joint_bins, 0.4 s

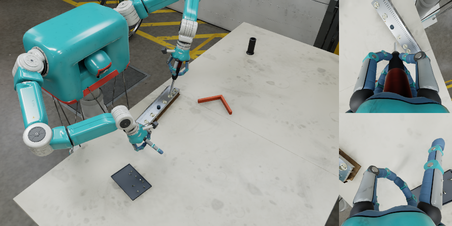R joints 62 45 -59 102 -108 70 -25, 493 -108 75, 18 36 -92, 4 -93 -36, 0, tips 0 -6 108, 88 0 116, 0 5 107, -86 0 116. L joints 105 76 -97 118 -61 65 -110, 393 219 209, -7 -27 -96, -96 -25 14, 22, tips 0 19 121, 18 0 120, 0 -17 120, -18 0 121. Torso joints 389. Base. Camera 1098 -713 1091, -45 56 -70, 78 63 0

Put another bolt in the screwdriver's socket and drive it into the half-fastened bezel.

126 128 133 107 130 149 217 11 128 125 131 135 128 123 128 133 132 121 128 122 140 131 114 163 87 147 123 15 128 128 128 128 128 128 128 128 128 128 128 128 129 128 128 128
